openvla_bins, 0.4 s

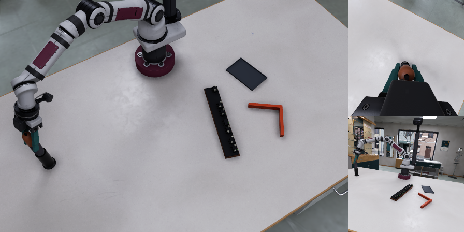R -462 92 1129, -20 72 67, -80 -52 32, 32. Camera 1184, -1 -51 -86

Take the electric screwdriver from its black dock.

128 124 122 128 128 128 1
